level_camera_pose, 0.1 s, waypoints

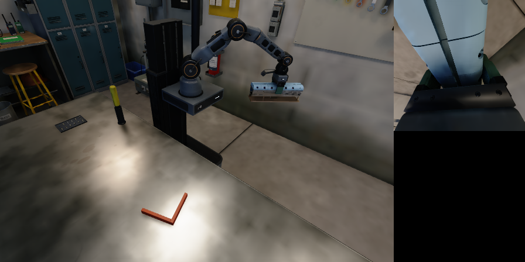R 514 570 1167, 0 100 -1, -2 1 100, 77. Base. Camera 1476, 1 62 79, 100 -2 0
R629642542500600499498501600077 B500500500

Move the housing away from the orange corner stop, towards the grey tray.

R628641537500600500498500600065 B497500481
